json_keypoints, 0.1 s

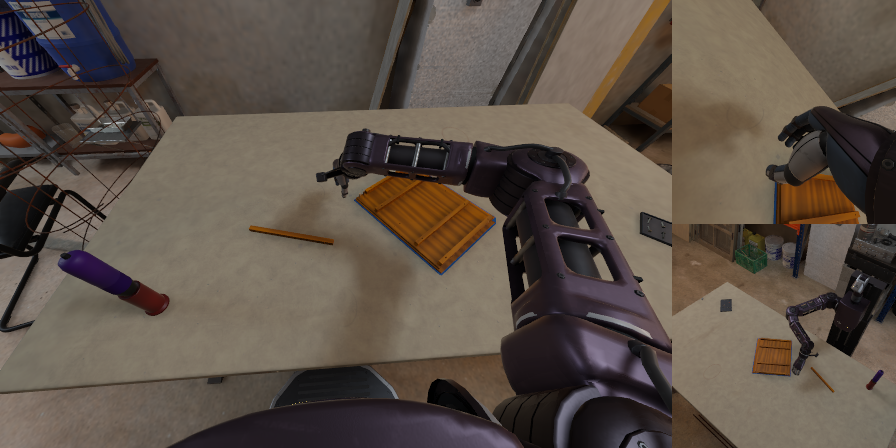R 575 -57 81, 1 -3 -100, 99 17 1, 35, tips 12 16 104, 18 63 105, 3 63 105, -10 64 102, -23 65 92. Base. Head -4 53. Camera 126 -7 512, 61 -5 -79, -8 -100 0
{"arm": {"points": [573.5, -53.5, 201.1, 547.9, -61.1, 80.9, 601.9, -52.0, 81.4], "thumb": [12.2, 15.8, 104.3], "index": [17.8, 63.2, 105.2], "middle": [3.3, 63.4, 105.2], "ring": [-10.1, 63.7, 102.4], "little": [-22.7, 65.3, 91.6]}, "base": [0.0, 0.0, 0.000], "head": [-0.077, 0.917]}

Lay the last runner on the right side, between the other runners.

{"arm": {"points": [550.7, -15.4, 197.2, 523.8, -18.5, 77.1, 578.8, -16.1, 77.3], "thumb": [12.3, 15.6, 104.3], "index": [17.4, 63.0, 105.1], "middle": [3.3, 63.1, 105.1], "ring": [-10.1, 63.3, 102.3], "little": [-22.6, 65.3, 91.6]}}
